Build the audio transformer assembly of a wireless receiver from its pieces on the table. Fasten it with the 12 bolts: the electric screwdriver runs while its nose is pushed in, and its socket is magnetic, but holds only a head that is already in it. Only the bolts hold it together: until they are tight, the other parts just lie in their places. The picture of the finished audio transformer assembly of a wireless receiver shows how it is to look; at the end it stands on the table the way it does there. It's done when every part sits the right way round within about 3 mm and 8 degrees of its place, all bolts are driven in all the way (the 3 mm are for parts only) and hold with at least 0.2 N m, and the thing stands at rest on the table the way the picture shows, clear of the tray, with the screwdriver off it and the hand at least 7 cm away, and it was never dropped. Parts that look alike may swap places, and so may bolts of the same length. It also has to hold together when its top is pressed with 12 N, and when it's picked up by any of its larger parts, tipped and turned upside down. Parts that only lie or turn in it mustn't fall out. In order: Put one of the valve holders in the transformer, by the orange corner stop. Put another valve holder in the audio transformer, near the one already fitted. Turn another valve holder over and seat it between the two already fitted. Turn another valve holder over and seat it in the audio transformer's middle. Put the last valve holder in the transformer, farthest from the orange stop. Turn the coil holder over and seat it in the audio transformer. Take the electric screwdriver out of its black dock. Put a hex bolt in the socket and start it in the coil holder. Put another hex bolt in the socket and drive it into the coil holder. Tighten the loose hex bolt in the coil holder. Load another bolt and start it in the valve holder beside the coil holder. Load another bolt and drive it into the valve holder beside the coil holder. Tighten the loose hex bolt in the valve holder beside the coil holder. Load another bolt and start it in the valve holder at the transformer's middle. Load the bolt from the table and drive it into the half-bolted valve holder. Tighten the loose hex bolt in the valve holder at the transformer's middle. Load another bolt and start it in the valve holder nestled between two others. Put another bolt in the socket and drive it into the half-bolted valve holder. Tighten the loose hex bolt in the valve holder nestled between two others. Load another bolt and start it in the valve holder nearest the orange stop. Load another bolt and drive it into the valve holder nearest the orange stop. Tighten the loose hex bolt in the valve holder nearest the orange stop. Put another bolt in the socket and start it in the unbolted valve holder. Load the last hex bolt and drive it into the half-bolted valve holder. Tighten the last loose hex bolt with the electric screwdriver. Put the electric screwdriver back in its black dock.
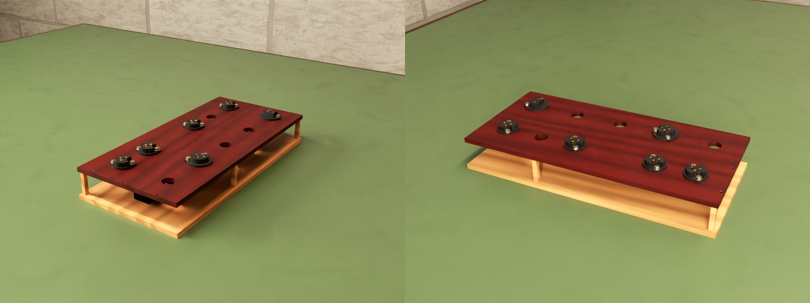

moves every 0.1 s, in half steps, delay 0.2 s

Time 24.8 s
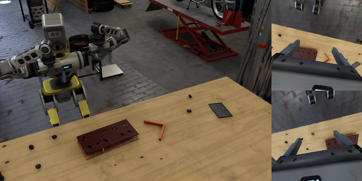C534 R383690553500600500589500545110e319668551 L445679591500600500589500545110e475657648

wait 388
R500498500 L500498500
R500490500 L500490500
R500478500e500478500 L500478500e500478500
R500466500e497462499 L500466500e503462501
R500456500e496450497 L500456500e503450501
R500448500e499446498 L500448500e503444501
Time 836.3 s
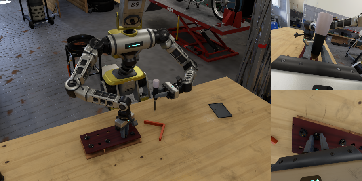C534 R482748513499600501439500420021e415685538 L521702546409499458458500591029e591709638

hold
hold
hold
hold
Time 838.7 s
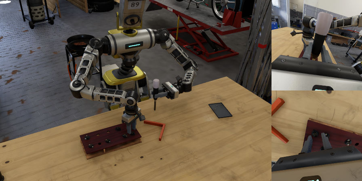C534 R491743517499600501440500420032e422685536 L521702546409499458458500591029e591709638

hold
hold
hold
hold
hold
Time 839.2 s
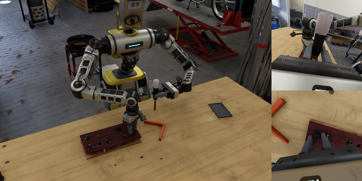C534 R493744517500600500441500419032e423686536 L521702546409499458458500591029e591709638

hold
hold
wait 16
R497502504500498500500
R497508504500496500500
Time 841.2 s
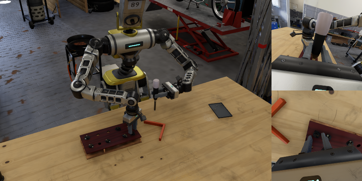C534 R493744517500600500441500419032e423686536 L521702546409499458458500591029e591709638

R498514505
R498514505498498501500
R497510504
R497504504
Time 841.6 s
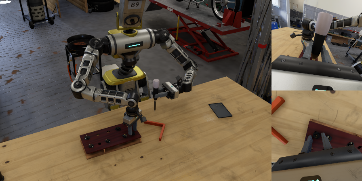C534 R493747517500600501442501418032e423687536 L521702546409499458458500591029e591709638

hold
hold
hold
hold
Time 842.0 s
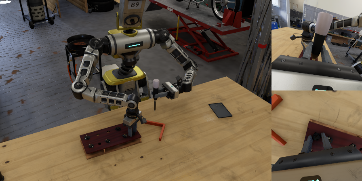C534 R493749517499600500443500418032e423687537 L521702546409499458458500591029e591709638

hold
R499496503
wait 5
R497494504
R498490505
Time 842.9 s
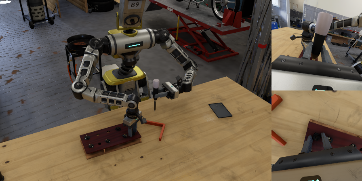C534 R493749517499600500443500418032e423687537 L521702546409499458458500591029e591709638

R498490505
hold
R497494504
hold
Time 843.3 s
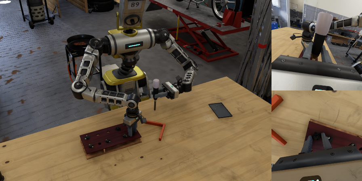C534 R493748518499600500443500418032e423687536 L521702546409499458458500591029e591709638

hold
hold
hold
hold
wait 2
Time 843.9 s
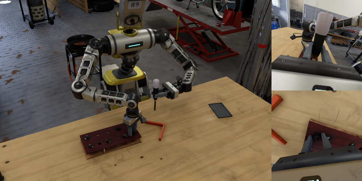C534 R493748518499600500443500418032e423687537 L521702546409499458458500591029e591709638

hold
hold
R497494504500500500484
hold
hold
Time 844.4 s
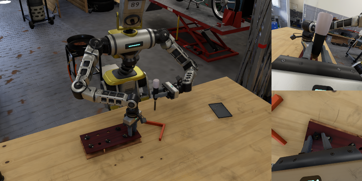C534 R493748518499600500443500418032e423687536 L521702546409499458458500591029e591709638

R498496505
R498496505499500498494
hold
hold
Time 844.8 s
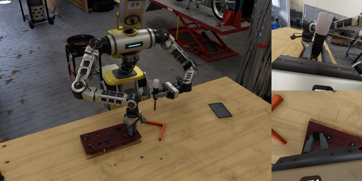C534 R493748518499600501443500418021e423687536 L521702546409499458458500591029e591709638

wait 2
R499494503498502501500
hold
R500496504500502500500
R500496504500504500500
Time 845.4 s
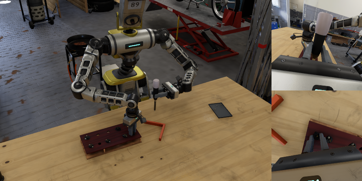C534 R493748518499600500442500418021e423687537 L521702546409499458458500591029e591709638

hold
hold
hold
hold
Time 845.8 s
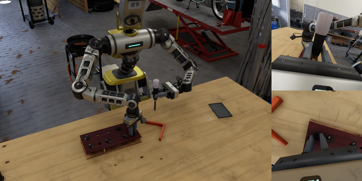C534 R493748518499600501441500420021e424687536 L521702546409499458458500591029e591709638

hold
hold
hold
hold
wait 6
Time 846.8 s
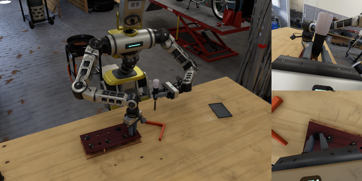C534 R493748518499600501441500420021e424687536 L521702546409499458458500591029e591709638

hold
hold
hold
hold
hold
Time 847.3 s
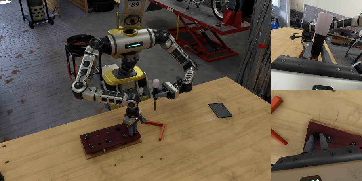C534 R493748518499600501441500420021e424687536 L521702546409499458458500591029e591709638

hold
hold
hold
hold
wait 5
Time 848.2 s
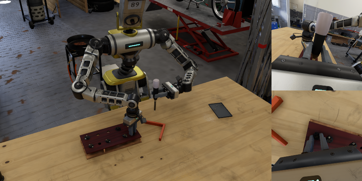C534 R493748518499600501441500420021e424687536 L521702546409499458458500591029e591709638

R497496504500500500514
R497496504500500500508
hold
hold
hold
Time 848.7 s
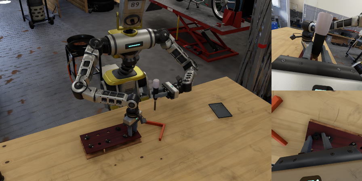C534 R493748518499600501441500420029e424687536 L521702546409499458458500591029e591709638

R497492504
R497486504
R496480502
R495474503498498501500
R487470509497490499500
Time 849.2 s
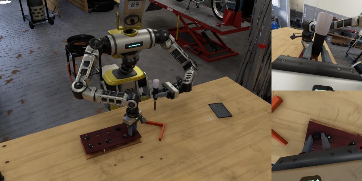C534 R493747518499600501441500420029e423687536 L521702546409499458458500591029e591709638

R474470515499480498503
R459474525500470500500
R448480531500462500500
R443492533502458499500
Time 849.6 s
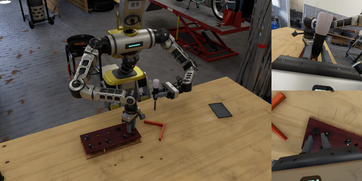C534 R490742519499600500447500415031e420685536 L521702546409499458458500591029e591709638

R442504531502458499500
R451508527500464500500
R463508521499472498500
R476508514499484498500
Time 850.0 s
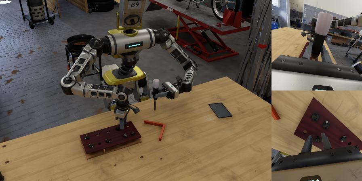C534 R478741525499600501474501403032e408682539 L521702546409499458458500591029e591709638

R487506509500492500500
R494500505
hold
hold
